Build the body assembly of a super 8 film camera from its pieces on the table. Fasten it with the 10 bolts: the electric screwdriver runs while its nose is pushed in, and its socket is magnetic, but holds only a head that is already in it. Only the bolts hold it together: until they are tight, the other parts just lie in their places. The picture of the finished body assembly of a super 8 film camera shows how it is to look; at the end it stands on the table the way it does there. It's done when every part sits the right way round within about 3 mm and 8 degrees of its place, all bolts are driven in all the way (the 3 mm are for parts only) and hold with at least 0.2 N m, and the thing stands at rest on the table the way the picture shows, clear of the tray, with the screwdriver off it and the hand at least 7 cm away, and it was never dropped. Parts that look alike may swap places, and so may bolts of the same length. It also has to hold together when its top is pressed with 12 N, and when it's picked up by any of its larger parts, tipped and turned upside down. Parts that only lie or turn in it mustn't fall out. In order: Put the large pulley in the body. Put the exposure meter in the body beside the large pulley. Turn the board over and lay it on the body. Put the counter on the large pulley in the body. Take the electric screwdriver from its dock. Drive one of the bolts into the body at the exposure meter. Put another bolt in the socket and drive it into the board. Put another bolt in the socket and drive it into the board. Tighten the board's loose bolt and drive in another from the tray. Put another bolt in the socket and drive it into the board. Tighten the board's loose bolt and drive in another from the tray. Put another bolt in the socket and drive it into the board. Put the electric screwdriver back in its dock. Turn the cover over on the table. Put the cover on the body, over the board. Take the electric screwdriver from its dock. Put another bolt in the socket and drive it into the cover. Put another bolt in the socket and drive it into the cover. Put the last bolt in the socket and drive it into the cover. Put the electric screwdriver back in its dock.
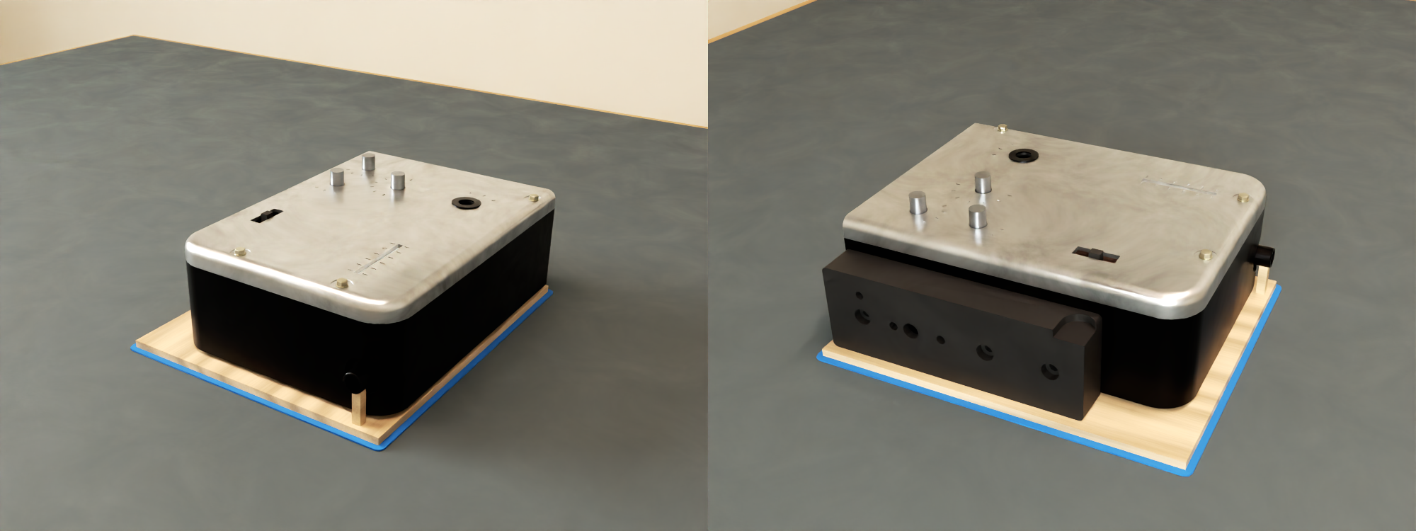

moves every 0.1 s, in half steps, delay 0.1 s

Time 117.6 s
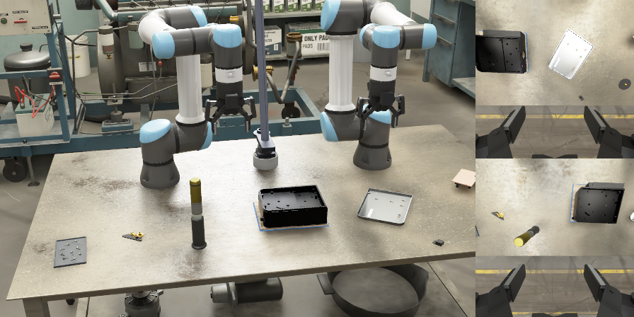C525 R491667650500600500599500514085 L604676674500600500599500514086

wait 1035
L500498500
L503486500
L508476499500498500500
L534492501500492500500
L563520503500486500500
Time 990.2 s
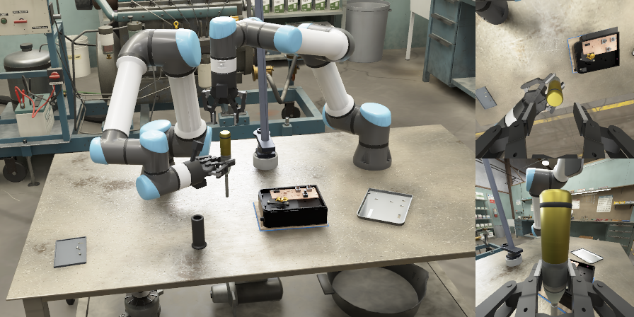C525 R488699672579501561561500421033 L487666671499600500599501487058

hold
hold
hold
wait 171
R498496493500502500500 L502490501
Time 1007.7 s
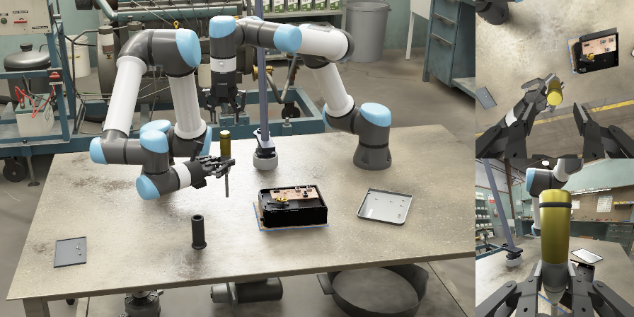C525 R488699672579501561561500421033 L487666671499600500599501487058

R492494484500504500500 L504476501
R483492469500510500500 L522482504500502500500
R471490452500518500500 L548508509501504498500
R458488437500524500500 L568530517500504500500
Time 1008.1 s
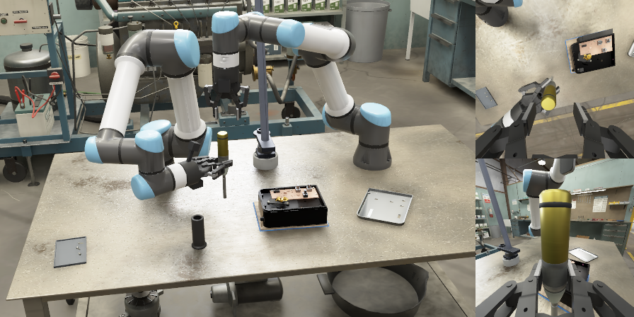C525 R484698665584501555555500416033 L492664672499600500599501486058

R448488433500526500500 L575546517500504500500
R444490434500526500500 L575552520500506500460
R442490438501524498500 L577556521500506500460
R448494450501520498500 L577554524498506499460
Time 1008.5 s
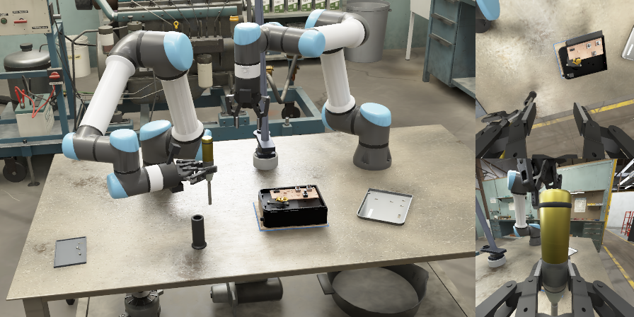C525 R473696652592501540540500408033 L506673675499600501598501482058

R462506461500516500500 L580550524498504499500
R478516476500510500500 L583548523498504499500
R492518491 L580548521500506500500
R498514499500502500500 L578552520500506500500
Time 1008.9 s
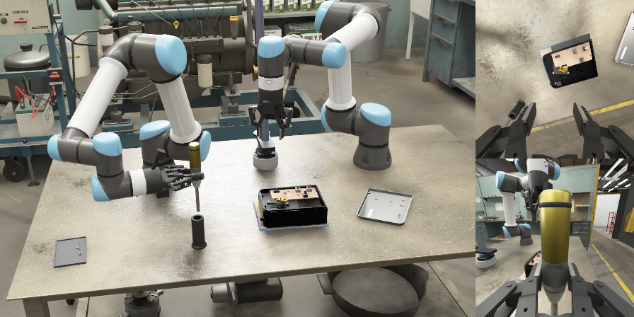C525 R466698645595501531531500405033 L526686681499600500598501478032

L574554522498504499484
L574554525500504497500
L576554523500506497500
L576554523500506500500
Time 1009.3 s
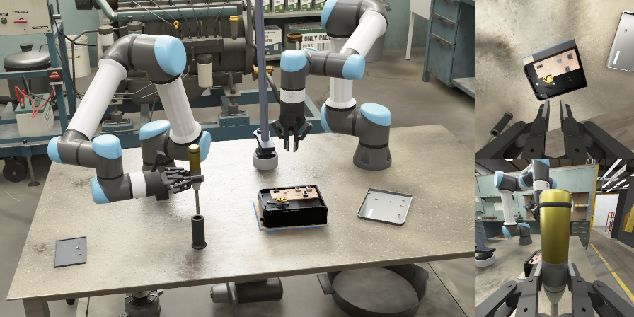C525 R466699645595501530530500405033 L543698686499600500597501474017

L577554524500506500500
L577552524
L574552525500504497500
L576554526500506497500
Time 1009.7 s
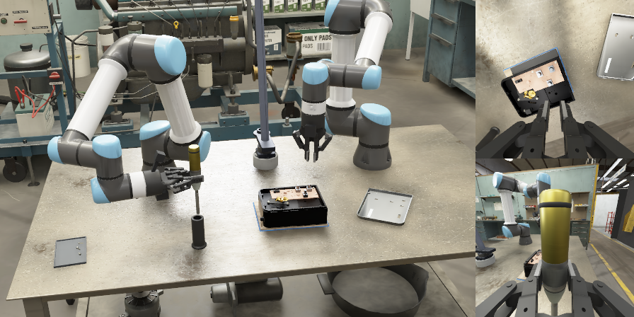C525 R466699645595501530530500405033 L559710691499600501596501471017

L579552523498506499500
L580552521498506499500
L580556521
L578556520501504498500
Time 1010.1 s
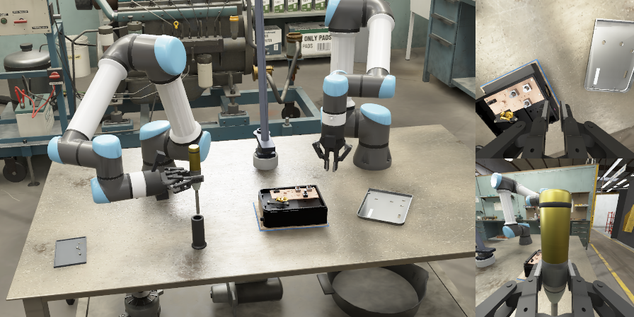C525 R466699645595501530530500405033 L577722696499600500594501467017

L575550520500506497500
L575548520498506499500
L578550520498506499500
L575552517
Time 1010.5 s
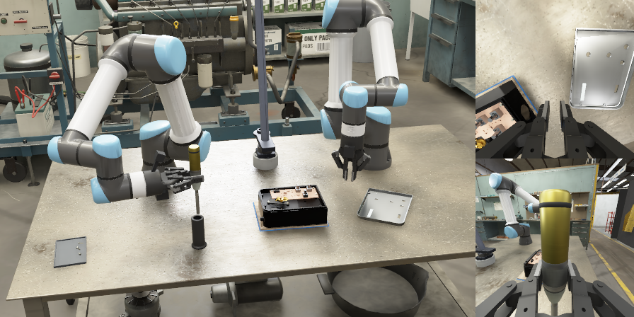C525 R466699645595501530530500405033 L593733700499600500593501463017

L563550516500504497500
L543542510
L521532506
L506520502
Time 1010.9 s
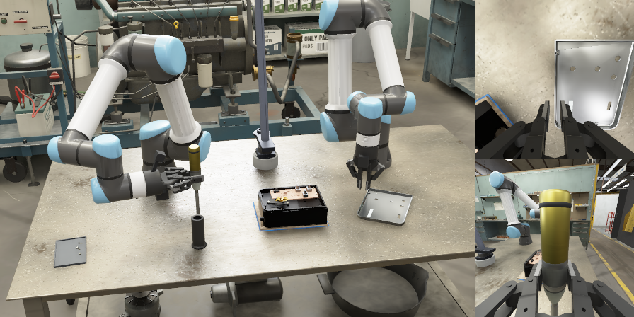C525 R466699645595501530530500405033 L603742702499600500592501461017

L502510501
hold
hold
hold
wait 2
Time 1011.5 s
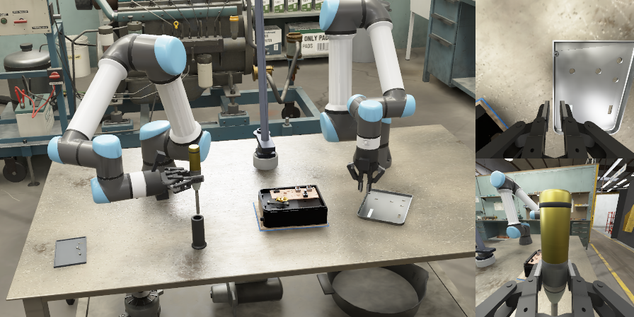C525 R466699645595501530530500405033 L603744703500600500592500461017

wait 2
R500502500
R500506500
R500510500
R502510501
R502510501
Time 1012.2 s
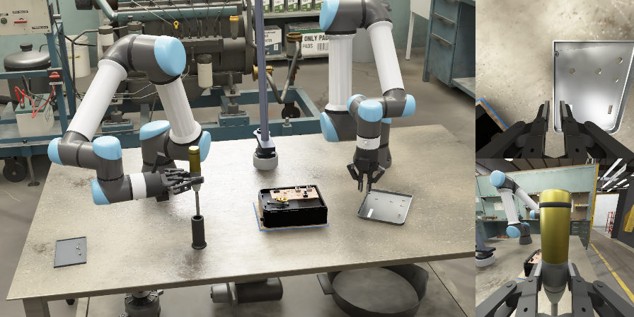C525 R466701645595501530530500405033 L603744703500600500592500461017

R501508498
R501508498
R500508500
R500506500
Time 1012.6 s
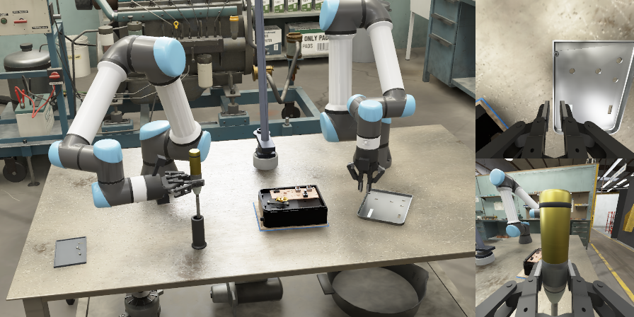C525 R466703645595501530530500405033 L603744703500600500592500461017

hold
hold
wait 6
R500512500
R498528499
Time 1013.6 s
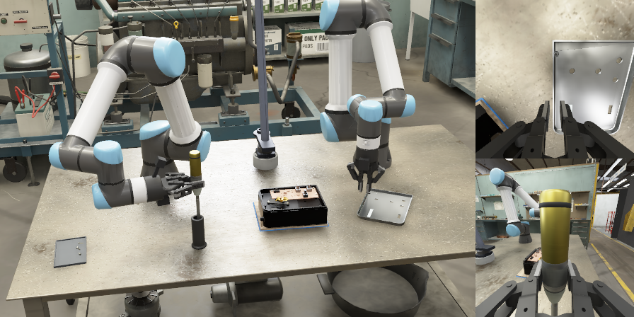C525 R466704645595501530530500405033 L603744703500600500592500461017

R497544500
R500556500
R502558501
R502552501
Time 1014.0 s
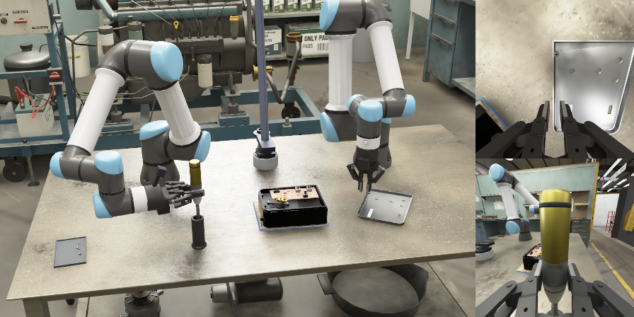C525 R466713645595501530530500405033 L603744703500600500592500461017

R500542500
R500530497
R500516500
R500504500
